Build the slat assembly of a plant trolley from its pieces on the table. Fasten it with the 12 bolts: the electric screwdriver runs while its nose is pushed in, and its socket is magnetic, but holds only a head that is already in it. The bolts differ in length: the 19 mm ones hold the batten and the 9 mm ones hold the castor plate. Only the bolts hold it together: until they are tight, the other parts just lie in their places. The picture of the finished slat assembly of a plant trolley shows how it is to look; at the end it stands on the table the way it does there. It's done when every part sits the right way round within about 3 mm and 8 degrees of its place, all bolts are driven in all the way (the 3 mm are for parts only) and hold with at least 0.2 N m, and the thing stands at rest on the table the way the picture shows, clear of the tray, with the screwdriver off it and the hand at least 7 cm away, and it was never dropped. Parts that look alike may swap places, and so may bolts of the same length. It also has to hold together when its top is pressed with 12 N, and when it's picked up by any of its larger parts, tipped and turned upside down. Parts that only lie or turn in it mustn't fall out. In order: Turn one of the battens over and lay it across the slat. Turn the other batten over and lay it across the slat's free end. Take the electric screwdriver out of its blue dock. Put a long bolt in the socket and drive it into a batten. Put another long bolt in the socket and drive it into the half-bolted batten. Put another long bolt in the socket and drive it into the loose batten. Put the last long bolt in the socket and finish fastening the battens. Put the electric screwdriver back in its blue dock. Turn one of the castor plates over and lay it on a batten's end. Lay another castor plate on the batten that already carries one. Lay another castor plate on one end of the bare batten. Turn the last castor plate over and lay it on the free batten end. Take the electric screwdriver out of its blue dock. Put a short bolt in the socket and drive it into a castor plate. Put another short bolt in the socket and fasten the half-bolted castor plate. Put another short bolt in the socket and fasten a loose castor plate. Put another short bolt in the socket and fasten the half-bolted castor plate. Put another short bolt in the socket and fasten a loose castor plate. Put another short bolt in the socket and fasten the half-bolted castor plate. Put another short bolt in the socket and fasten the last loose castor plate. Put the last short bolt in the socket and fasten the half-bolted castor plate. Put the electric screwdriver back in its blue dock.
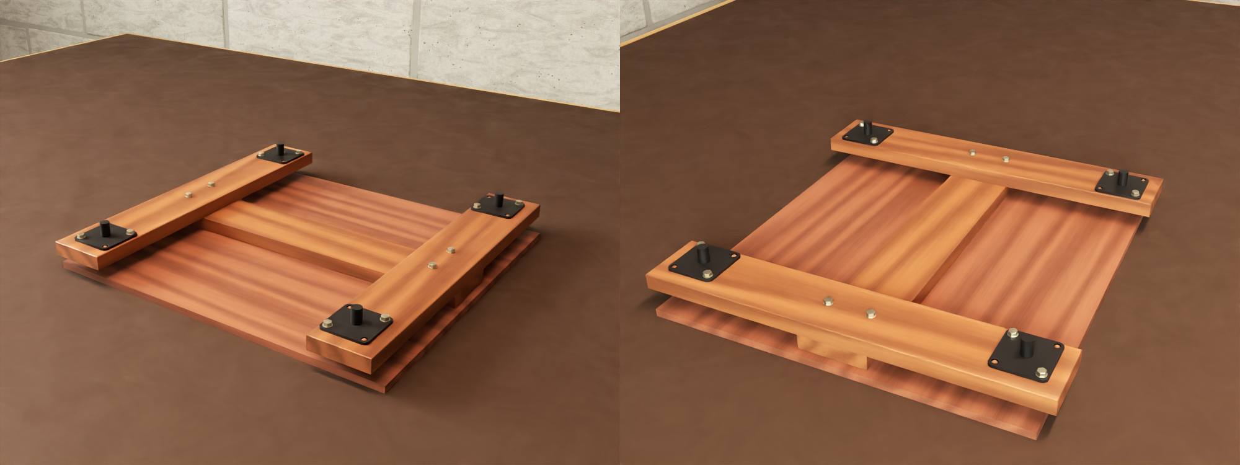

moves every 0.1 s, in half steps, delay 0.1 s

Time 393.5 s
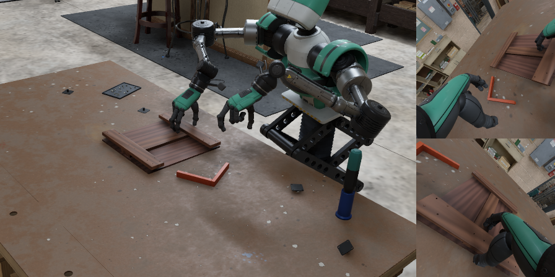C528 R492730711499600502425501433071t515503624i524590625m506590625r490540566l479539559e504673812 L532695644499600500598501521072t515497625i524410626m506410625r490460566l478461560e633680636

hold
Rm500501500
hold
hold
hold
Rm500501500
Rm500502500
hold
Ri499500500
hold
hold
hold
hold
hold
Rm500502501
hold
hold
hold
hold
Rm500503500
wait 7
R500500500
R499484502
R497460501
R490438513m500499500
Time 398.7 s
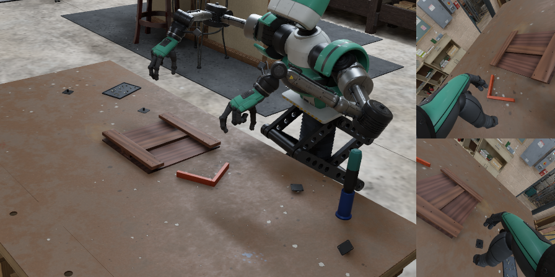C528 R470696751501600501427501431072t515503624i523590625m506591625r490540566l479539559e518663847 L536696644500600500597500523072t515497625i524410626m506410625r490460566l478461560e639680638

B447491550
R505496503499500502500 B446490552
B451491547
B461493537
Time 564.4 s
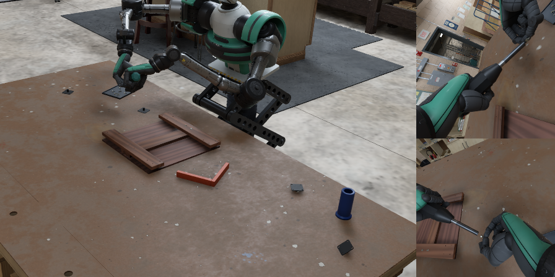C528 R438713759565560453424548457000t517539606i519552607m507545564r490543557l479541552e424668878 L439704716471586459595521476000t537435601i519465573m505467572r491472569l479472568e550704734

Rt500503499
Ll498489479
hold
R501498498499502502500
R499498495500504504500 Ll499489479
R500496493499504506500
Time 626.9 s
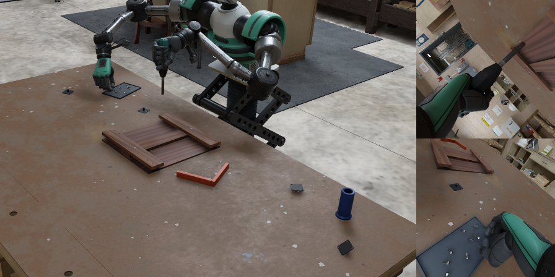C528 R412735796524597502486505401000t517537606i519558608m506544574r490541566l478539559e427675898 L468673715495513401596474492000t537434601i520465573m505467572r491472569l479473568e560691726

R525510501
R516512500
R508510498
R502512497
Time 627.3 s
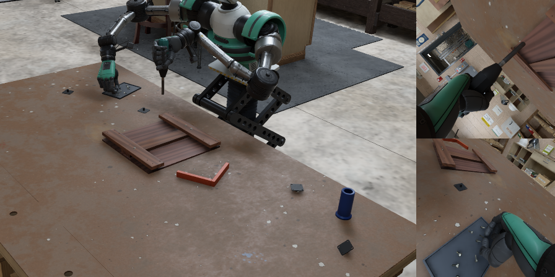C528 R416737796524597502486505401000t517537606i519558608m506544574r490541566l478539559e428676899 L468673715495513401596475492000t537434601i520465573m505467572r491472569l479473568e560691726

R500510500
R499506502
hold
Ri499501501
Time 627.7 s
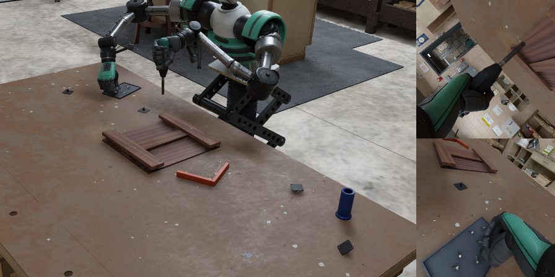C528 R416739795524597501486505401000t518537606i519557607m506544574r490541566l478539559e427677899 L468673715495513401596475492000t537434601i520465573m505467572r491472569l479473568e560691726

hold
R501504503i499502501 Lm500491482
Rt500504500i500496501
hold
R501506503
Rt500503500i500497500
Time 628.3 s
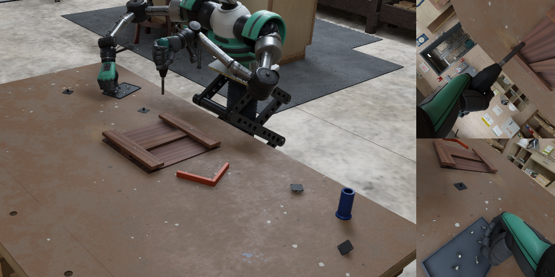C528 R416739795524597501486505401000t518540606i519554607m506544574r490541566l478539559e427677899 L468673715495513401596475492000t537434601i520465573m505467572r491472569l479473568e560691726

Rt500500499i500499500
Rt500502498i500497498m500500497r500500498l501500498
Rr500500497 Lr499486480
Rt500503499m500500497l501500497
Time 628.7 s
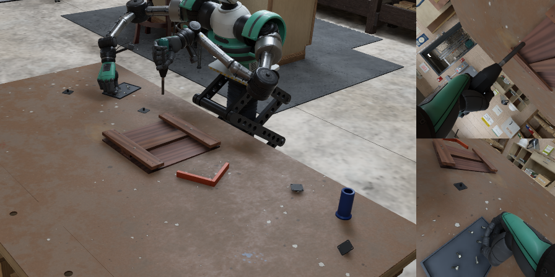C528 R416739795524597501486505401000t518540605i519553607m506544572r490541564l479539558e427677899 L468673715495513401596475492000t537434601i520465573m505467572r491472569l479473568e560691726

Ri500498500m500500497r500500497
Rm500500497r500500497l500500498
Rm500500497l500500498
Rm500500497r500501497l500500498 Lm500491483
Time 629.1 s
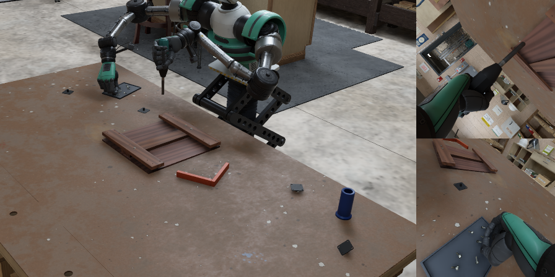C528 R416739795524597501486505401000t517540606i519553607m507544569r490540561l479540556e427677899 L468673715495513401596475492000t537434601i520465573m506467572r492472569l479473568e560691726

Rm500500497l500501498 Lt497495498
Rr500501498
Rm500501498r500501498l500501499
Rl500501499
Rt501503499
hold
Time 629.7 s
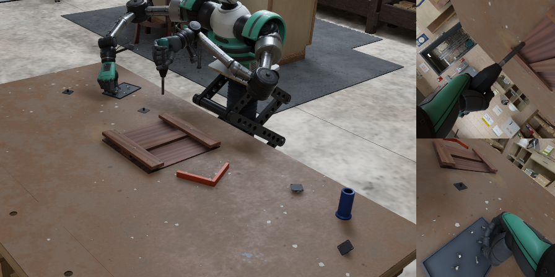C528 R416739795524597501486505401000t517540606i519553607m507545564r490542557l478541553e427677899 L468673715495513401596475492000t537435602i520465573m506467572r492472569l479473568e560691726

hold
hold
hold
hold
Lt497494496
Lr498487479
hold
hold
hold
hold
hold
hold
Lt497495497i502492481
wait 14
Lt498495498
hold
hold
hold
hold
hold
hold
hold
hold
Lt497494496r499486480
hold
hold
Lm499491483
hold
hold
hold
Lr498487480
hold
hold
hold
hold
hold
hold
Lm500491482
hold
Rt500503499
Lt496495497
Ll499489478
hold
R501496503 L488504504509508501500t497495498i501492480
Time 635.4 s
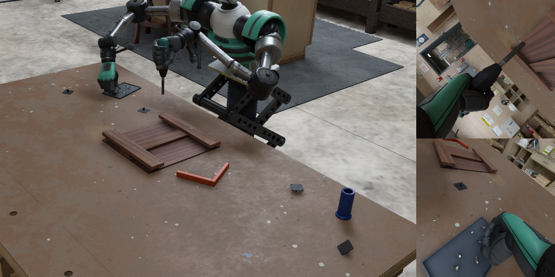C528 R416739795524597501486505401000t518540606i519553607m507545564r490542557l478541552e427677899 L468673715495513401596475492000t537435601i520465573m505467572r491472569l479473568e560691726

R501484505 L475512511517516499500
R504462505i500496498e500482507 L456520518527524498500
R509440505500498500500i501496498 L443526524534532497500
R521422515496492502500 L439530524537538497500
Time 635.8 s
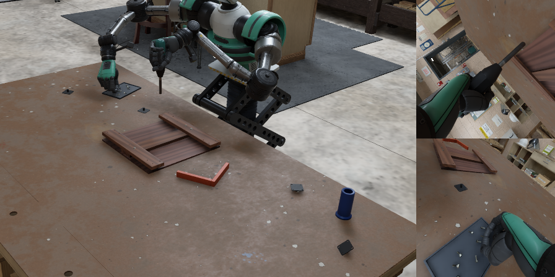C528 R416735796524597502486505401000t518540606i519553608m507545564r490542557l478541552e428675900 L462676717485523404595475480000t536435602i519465573m505467572r491472569l479473568e559692726

R534412530492486505500 L438534526539540498500
R538406537490482508500 L437534527540540499500i502492480e485506505
R541404536489482507500 L434532528540540499500
R543406533489482507500 L434532524539540498500
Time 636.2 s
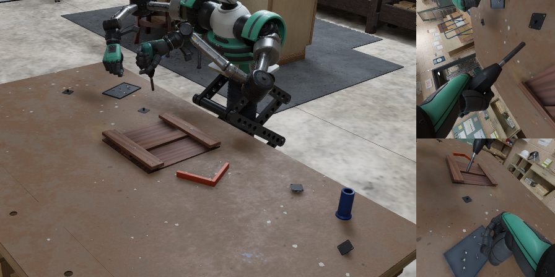C528 R422718801520598499494500400000t518540606i519553608m507545564r490542557l478541552e430670908 L448684723462548421585483450000t536435602i519465573m505467572r491472569l479473568e555694727

R546412528489482507500 L435534519540540496500
R552422515489480507500 L436534517542540497500m500491483
R555434502490480505500 L435532519540540499500
R545454495488480504500 L436532522539538498500
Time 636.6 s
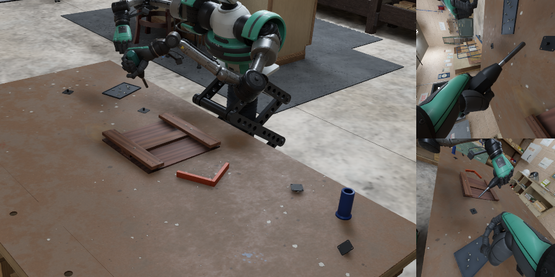C528 R431700806514599492507491401000t518540606i519553608m507545564r490542557l478541552e434667915 L433692728445567450567499426000t536435602i519465573m505467572r491472569l479473568e548695730

R530474492486480503500 L437534523536536498500t497495496
R521486492486482503500e502494501 L450528521529528499500
R520488491486482503500 L466518514522520499500
R521486489486482503500 L481504508513512498500
